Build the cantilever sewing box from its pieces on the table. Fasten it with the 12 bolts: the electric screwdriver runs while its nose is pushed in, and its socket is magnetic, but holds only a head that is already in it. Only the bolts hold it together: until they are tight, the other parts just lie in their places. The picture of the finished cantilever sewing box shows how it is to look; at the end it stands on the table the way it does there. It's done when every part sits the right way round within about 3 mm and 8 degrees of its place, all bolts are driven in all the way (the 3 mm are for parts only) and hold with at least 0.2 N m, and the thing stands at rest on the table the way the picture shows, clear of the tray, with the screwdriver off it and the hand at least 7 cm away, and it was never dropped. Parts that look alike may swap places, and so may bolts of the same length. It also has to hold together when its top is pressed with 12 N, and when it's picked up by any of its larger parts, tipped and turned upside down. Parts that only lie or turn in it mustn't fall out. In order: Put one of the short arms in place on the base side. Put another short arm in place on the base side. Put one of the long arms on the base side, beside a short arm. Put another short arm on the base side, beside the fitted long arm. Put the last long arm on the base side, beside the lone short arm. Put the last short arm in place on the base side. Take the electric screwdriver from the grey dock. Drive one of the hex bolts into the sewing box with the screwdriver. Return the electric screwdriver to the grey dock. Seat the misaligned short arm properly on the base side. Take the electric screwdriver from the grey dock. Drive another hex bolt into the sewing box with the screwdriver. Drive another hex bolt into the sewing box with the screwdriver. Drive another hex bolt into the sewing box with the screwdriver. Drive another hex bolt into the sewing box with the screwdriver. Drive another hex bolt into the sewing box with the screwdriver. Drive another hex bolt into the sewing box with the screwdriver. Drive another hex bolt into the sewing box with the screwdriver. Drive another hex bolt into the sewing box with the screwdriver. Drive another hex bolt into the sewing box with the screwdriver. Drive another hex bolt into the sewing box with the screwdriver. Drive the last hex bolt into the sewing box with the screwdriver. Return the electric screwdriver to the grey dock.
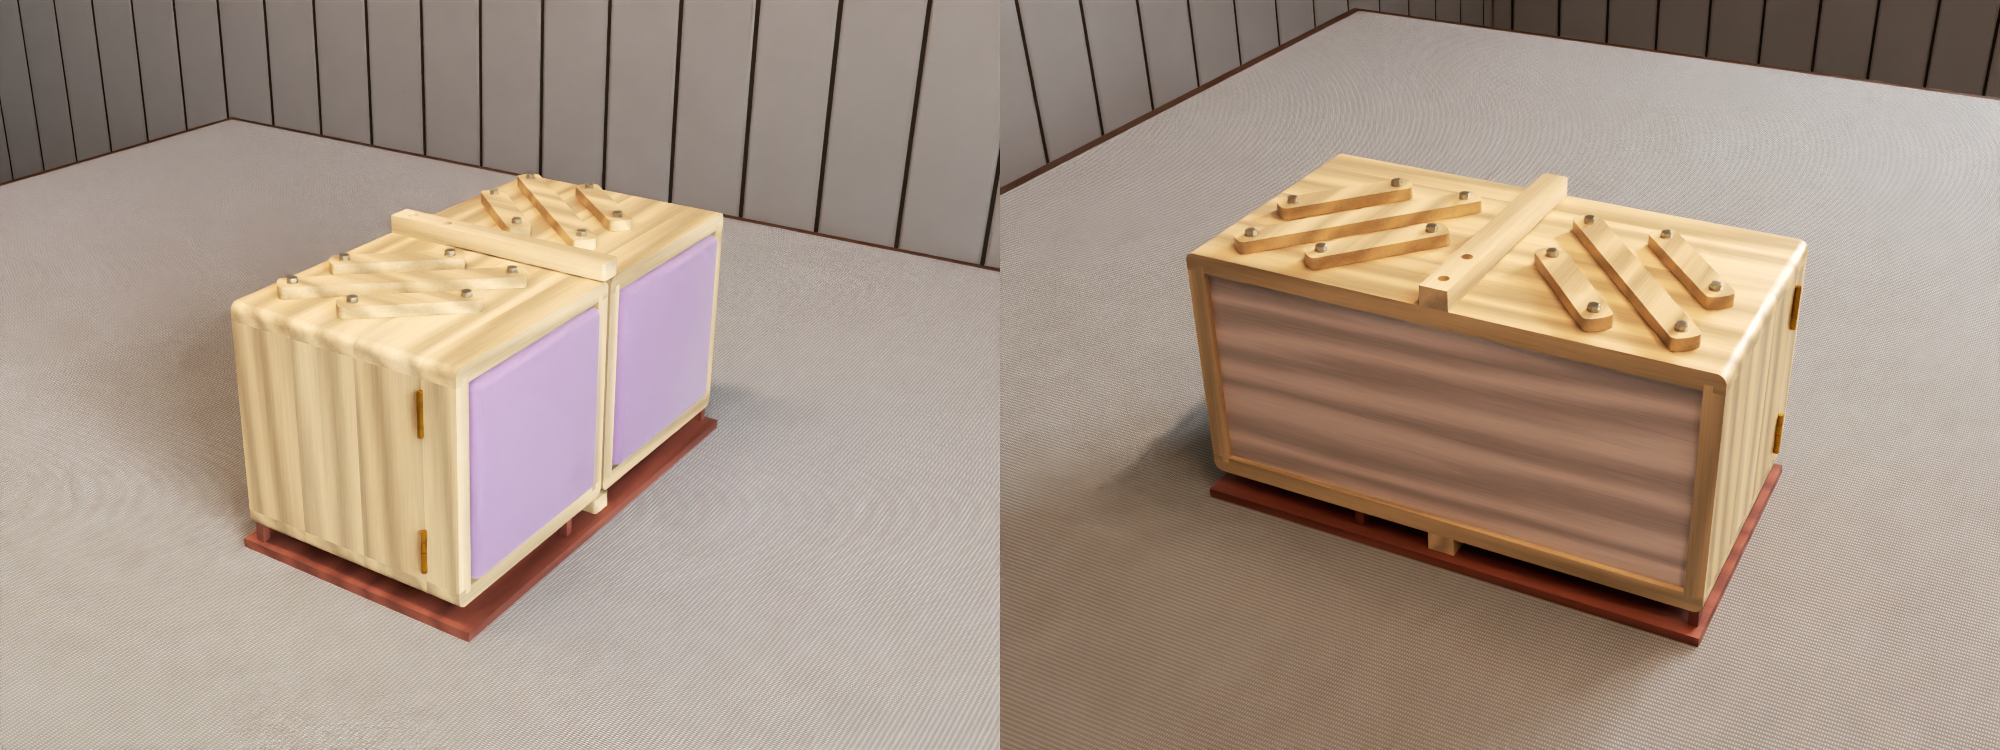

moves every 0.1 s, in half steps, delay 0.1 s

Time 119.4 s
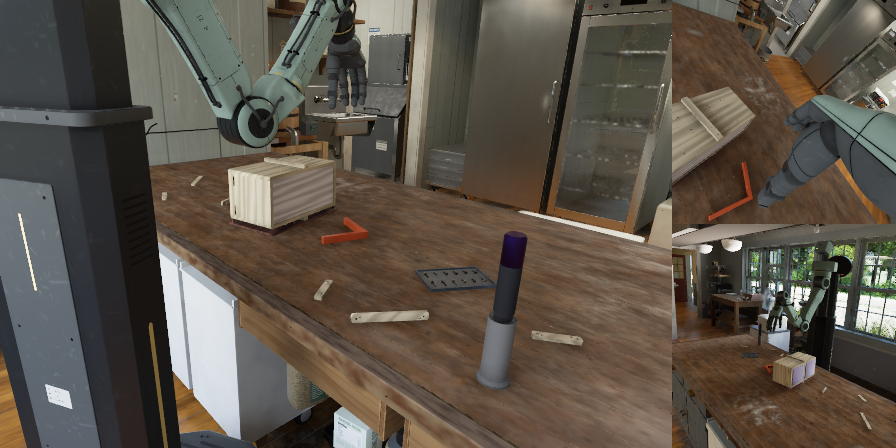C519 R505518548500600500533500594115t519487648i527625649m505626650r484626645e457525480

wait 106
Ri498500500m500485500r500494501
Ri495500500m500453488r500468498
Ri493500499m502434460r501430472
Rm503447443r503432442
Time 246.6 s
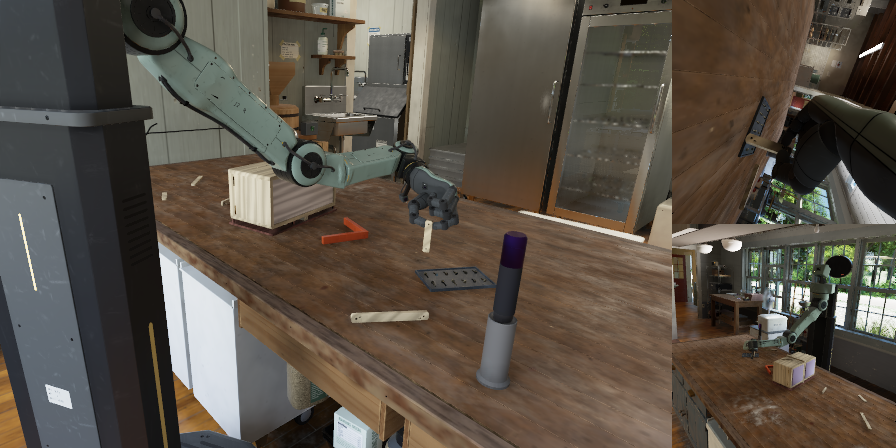C519 R556583495468543416593499464003t523539629i524568631m508553580r487550571e480549497

R463504541477476507500
R465506537478478505500
R468510532481480504500
R481524523489488503500
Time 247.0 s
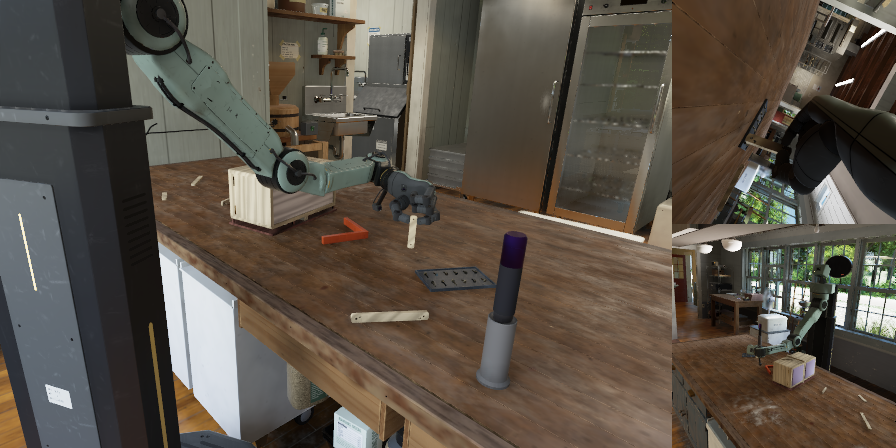C519 R549583503483525405598499482003t523539629i524568631m508553580r487550571e471554500

R497532520498496499500
R503530525511500497500
R505522534523500498500
R505518534530500497500
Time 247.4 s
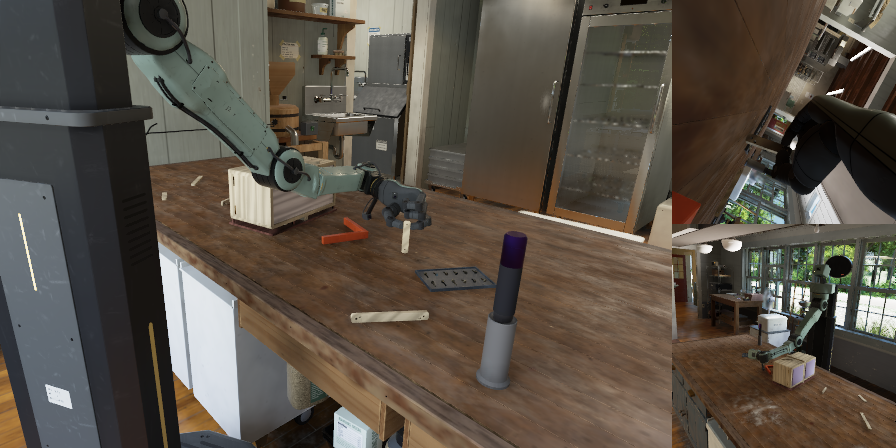C519 R547589509488523404599499487003t523539629i524568631m508553580r487550571e469553503

R505518529535500496500
R504524524535500496500
R503530521535500496500
R504532519534500495500
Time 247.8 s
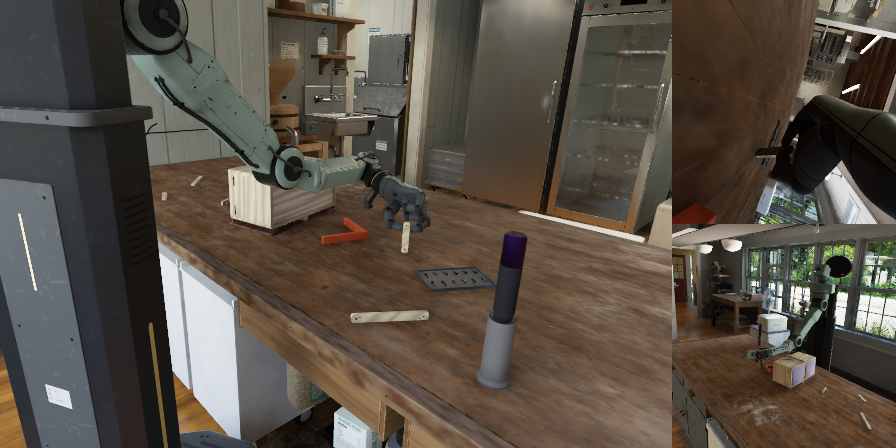C519 R548595516489546412599500487003t522539629i524568632m508553580r487550571e469553503

R503532518534502495500
R501530513528500496500t500503499i501496498
R500524507521500497500
R499514502511500497500t499501500
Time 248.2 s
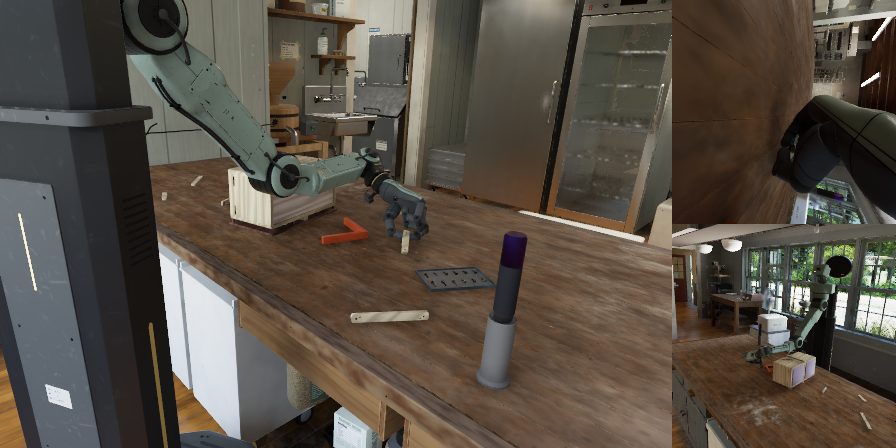C519 R549603520490566426599500487000t523542627i525564630m508553580r487550571e467557499

Rt500502500i500499500
hold
Ri500499500
Rt500501500i500498500
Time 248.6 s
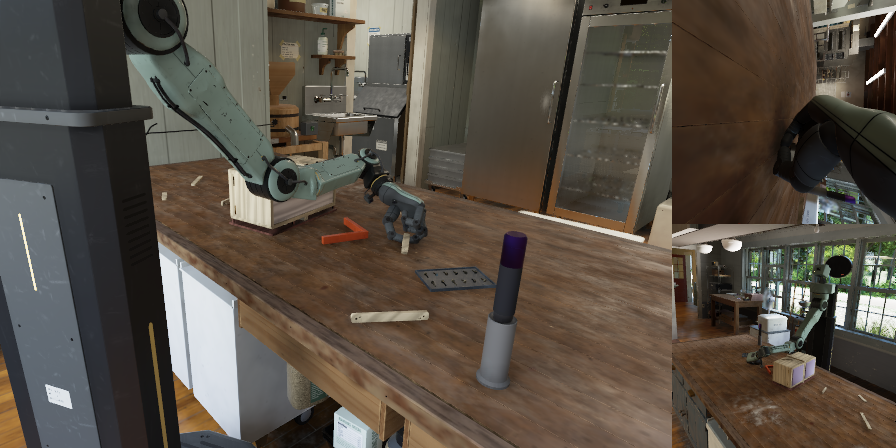C519 R549605521491570429599499487000t523544627i525563629m508553580r487550571e467558498

R500500500t500501500
Rt500498501i500503501m500500501r500500501
Rt500491502i498514501m500500503r500499505
Rt499485503i497520501m500497506r500498508
